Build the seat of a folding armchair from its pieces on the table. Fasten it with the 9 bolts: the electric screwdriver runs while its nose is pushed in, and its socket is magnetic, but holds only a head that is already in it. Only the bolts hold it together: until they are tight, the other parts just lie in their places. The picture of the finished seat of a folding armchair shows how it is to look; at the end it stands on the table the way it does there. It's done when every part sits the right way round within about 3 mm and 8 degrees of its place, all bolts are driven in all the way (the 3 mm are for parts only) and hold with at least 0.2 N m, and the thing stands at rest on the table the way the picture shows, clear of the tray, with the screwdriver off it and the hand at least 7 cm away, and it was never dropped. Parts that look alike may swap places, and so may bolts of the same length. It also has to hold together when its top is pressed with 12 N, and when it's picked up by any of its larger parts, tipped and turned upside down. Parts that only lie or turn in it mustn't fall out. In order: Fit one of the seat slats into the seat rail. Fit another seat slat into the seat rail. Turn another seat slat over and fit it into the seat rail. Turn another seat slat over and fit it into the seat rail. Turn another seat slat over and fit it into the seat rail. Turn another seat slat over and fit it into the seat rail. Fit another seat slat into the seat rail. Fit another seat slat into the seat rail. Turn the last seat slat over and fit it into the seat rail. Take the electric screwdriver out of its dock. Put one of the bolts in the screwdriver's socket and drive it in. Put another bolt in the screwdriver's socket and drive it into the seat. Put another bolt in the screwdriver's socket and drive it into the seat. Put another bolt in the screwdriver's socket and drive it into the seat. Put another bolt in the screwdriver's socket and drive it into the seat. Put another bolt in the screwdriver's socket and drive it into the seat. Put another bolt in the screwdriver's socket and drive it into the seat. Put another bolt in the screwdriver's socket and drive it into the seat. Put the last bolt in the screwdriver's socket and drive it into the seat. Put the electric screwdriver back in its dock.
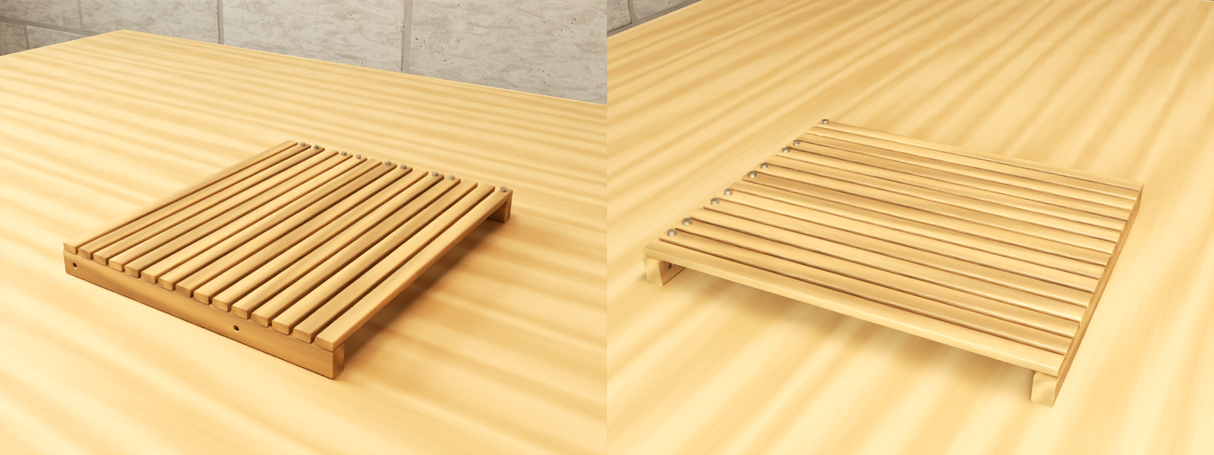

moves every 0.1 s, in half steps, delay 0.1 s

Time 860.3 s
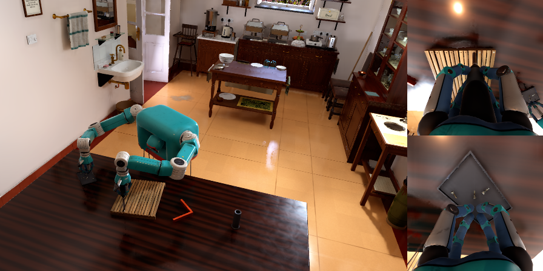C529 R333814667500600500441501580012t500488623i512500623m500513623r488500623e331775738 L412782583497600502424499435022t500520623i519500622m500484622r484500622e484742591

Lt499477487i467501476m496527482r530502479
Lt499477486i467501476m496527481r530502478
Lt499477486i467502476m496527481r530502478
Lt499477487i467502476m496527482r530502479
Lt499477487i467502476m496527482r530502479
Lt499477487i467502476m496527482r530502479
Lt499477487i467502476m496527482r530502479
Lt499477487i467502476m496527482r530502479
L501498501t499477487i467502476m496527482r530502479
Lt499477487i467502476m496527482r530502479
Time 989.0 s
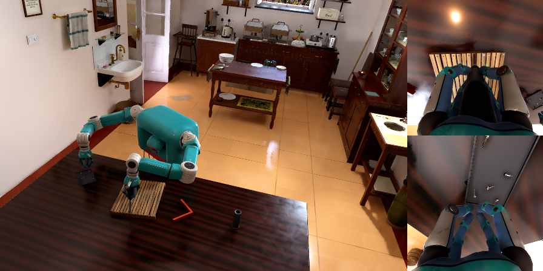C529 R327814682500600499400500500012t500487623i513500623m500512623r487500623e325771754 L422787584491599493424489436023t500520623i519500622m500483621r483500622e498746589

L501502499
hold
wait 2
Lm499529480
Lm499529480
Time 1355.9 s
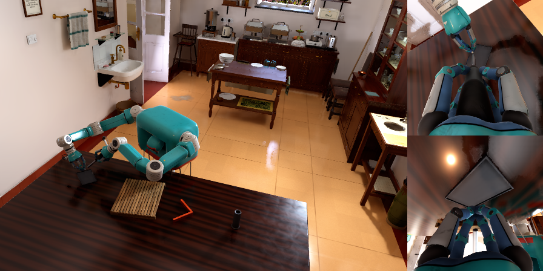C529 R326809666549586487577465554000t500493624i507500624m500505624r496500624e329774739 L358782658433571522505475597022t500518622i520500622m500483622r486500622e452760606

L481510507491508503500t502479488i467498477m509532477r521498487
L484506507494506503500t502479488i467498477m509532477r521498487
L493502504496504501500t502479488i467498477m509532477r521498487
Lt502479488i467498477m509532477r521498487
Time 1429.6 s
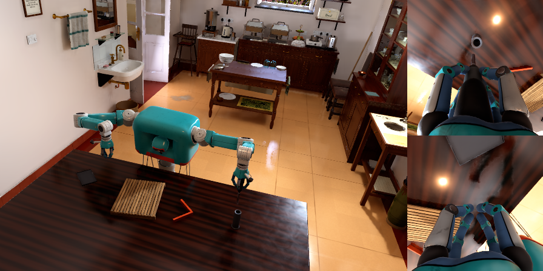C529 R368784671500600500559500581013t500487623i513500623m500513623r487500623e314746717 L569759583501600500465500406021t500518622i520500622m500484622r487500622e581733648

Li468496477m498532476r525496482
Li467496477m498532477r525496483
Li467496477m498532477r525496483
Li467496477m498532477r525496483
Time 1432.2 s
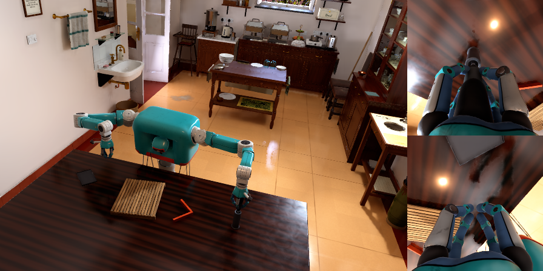C529 R368784671500600500559500581013t500487623i513500623m500513623r487500623e314747717 L570787575500600495465496407021t500518622i520500622m500484622r487500622e582740648

Li467496476m499531477r524496484
Li467496476m499531477r524496484
L500492500i466496475m499531477r524496484
Li466496475m499531477r524496484
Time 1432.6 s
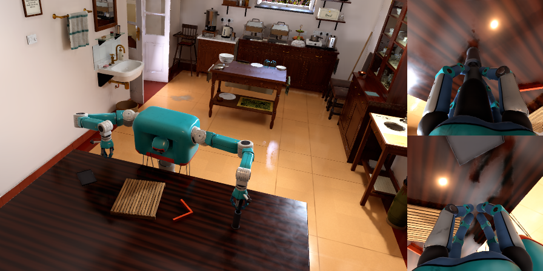C529 R368784671500600500559500581013t500487623i513500623m500513623r487500623e314747717 L570789575500600495465495407021t500518622i520500622m500484622r487500622e582740649

Li466496475m499531477r524496484
L501496501i466496475m499531477r524496484
L501500501i466496475m499531477r524496484
L501504501i466496475m499531477r524496484
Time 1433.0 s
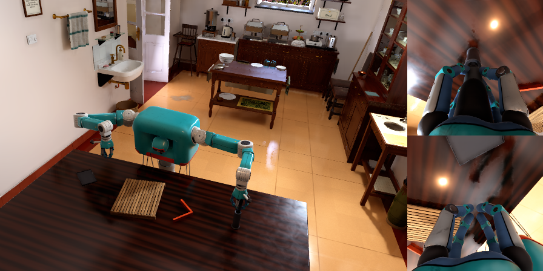C529 R368784671500600500559500581013t500487623i513500623m500513623r487500623e314747717 L570788575500600495465495407021t500518622i520500622m500484622r487500622e582741648

L501506501i466496475m499531477r524496484
L500506503i466496475m499531477r524496484
L500504503i466496475m499531477r524496484
L501504501i466496475r524496484
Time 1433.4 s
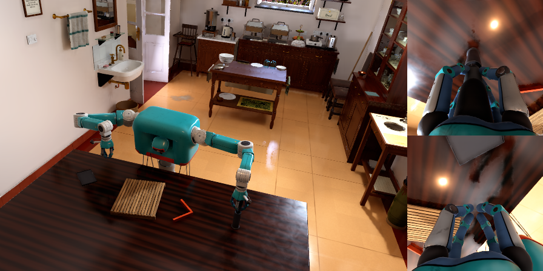C529 R368784671500600500559500581013t500487623i513500623m500513623r487500623e314747717 L570791575500600495465495407021t500518622i520500622m500484622r487500622e582741648

L501504501i466496475r524496484
L500504500i466496475r524496484
L501494501i466496475r524496484
L500494500i466496475r524496484
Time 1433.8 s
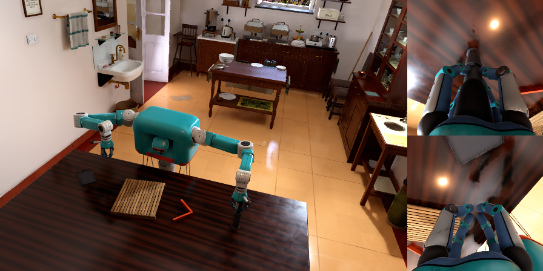C529 R368784671500600500559500581013t500487623i513500623m500513623r487500623e314747717 L570792575500600495465495407021t500518622i520500622m500484622r487500622e582742648

Li466496475r524496484
Li466496475r524496484
Li466496475r524496485
Li466496475r524496485
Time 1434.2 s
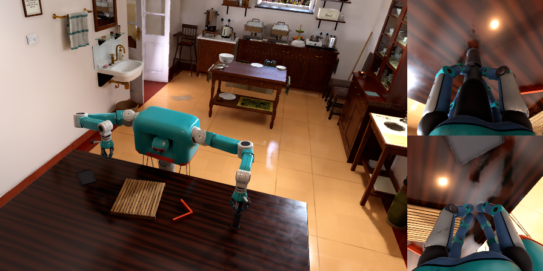C529 R368784671500600500559500581013t500487623i513500623m500513623r487500623e314747717 L570792575500600495465496407021t500518622i520500622m500484622r487500622e582742648

Li466496475r524496484
Li466496475m500531478r524496484
L500496500t500482489i470498480m500528482r521498487
Lt500492496i486498493m500513494r509498495
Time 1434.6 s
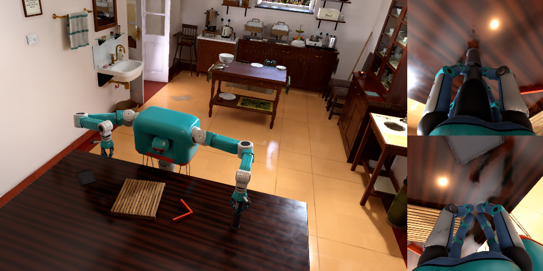C529 R368784671500600500559500581013t500487623i513500623m500513623r487500623e314747717 L570792575500600495465496407021t500518622i520500622m500484622r487500622e582742648

Lt500501500i501500500m500499500r499500500
Lt500502500i501500500m500499500r498500500
Lt500503500i502500500m500498500r497500500
Lt500503500i503500500m500497500r497500500
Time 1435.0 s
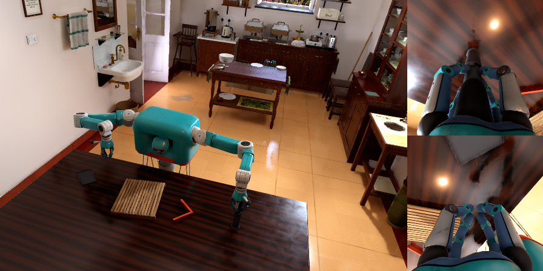C529 R368784671500600500559500581013t500487623i513500623m500513623r487500623e314747717 L570792575500600495465495407026t500520623i523500623m500481623r485500622e582742648

Lt500510500i510500500m500489500r485500500
Lt500518501i518500500m500478500r477500501
Lt500519500i519500500m500478500r476500500
Lt500513500i512500500m500485500r483500500
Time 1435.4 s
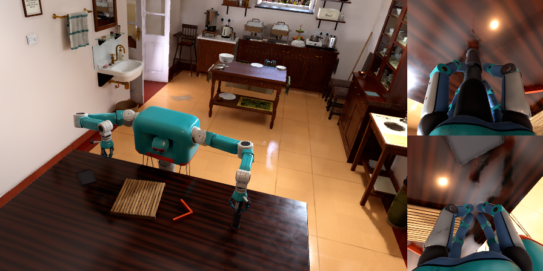C529 R368784671500600500559500581013t500487623i513500623m500513623r487500623e314747717 L570792575500600495465495407047t500531623i532500623m500471623r473500623e582742648

Li506500500r491500500
hold
Lt500501500
L500482500
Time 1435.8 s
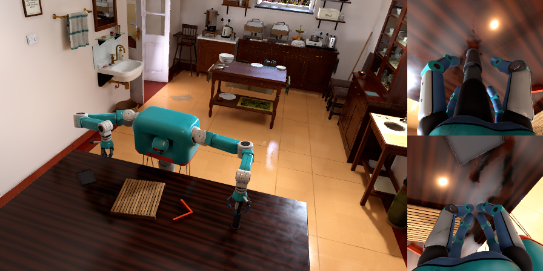C529 R368784671500600500559500581013t500487623i513500623m500513623r487500623e314747717 L570792575500600495465495407074t500543623i543500623m500457623r457500623e582742648

L500460500
L499440501
L499428501
L500424500
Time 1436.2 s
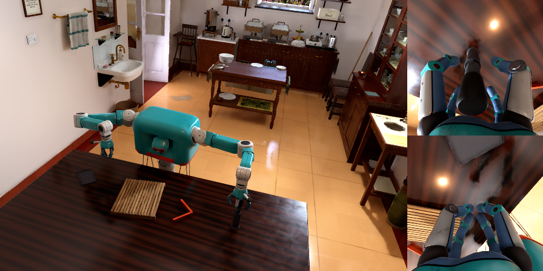C529 R368784671500600500559500581013t500487623i513500623m500513623r487500623e314747717 L570785574500600495465495407075t500544623i544500623m500456623r456500623e582740648

L500424500
L501424501
L503424503
L503434500
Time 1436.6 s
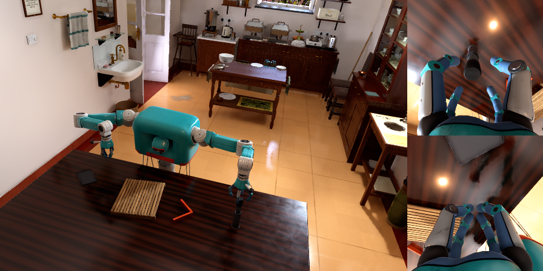C529 R368784671500600500559500581013t500487623i513500623m500513623r487500623e314747717 L570769574500600495465495407075t500544623i544500623m500456623r456500623e579737646

L500450500
L500470500
L501486501
hold
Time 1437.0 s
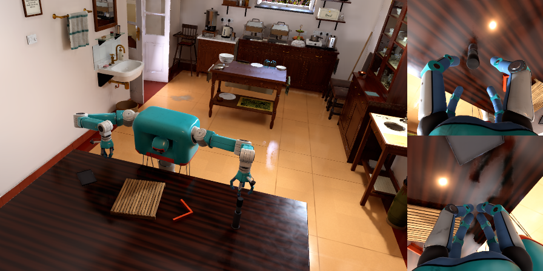C529 R367784671500600500559500581013t500487623i513500623m500513623r487500623e314747717 L570759574500600495465495407075t500544623i544500623m500456623r456500623e577735643

hold
hold
hold
hold
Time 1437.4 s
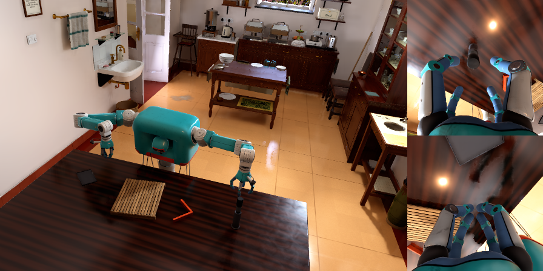C529 R368784671500600500559500581013t500487623i513500623m500513623r487500623e314747717 L570759574500600495465495407075t500544623i544500623m500456623r456500623e577735642

hold
hold
hold
hold
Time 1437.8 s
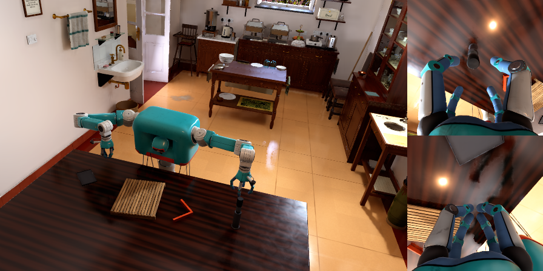C529 R368784671500600500559500581013t500487623i513500623m500513623r487500623e314747717 L570759574500600495465495407075t500544623i544500623m500456623r456500623e577735642

hold
hold
hold
hold
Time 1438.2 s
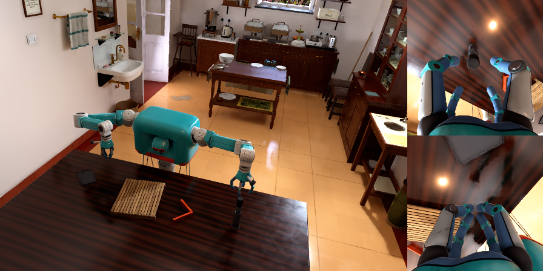C529 R368784671500600500559500581013t500487623i513500623m500513623r487500623e314747717 L570759574500600495465495407075t500544623i544500623m500456623r456500623e577735643

hold
hold
hold
hold
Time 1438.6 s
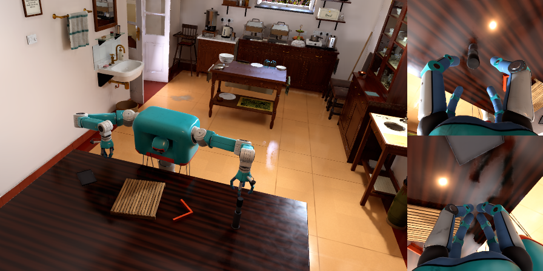C529 R368784671500600500559500581013t500487623i513500623m500513623r487500623e314747717 L570759574500600495465495407075t500544623i544500623m500456623r456500623e577735643

hold
hold
hold
hold
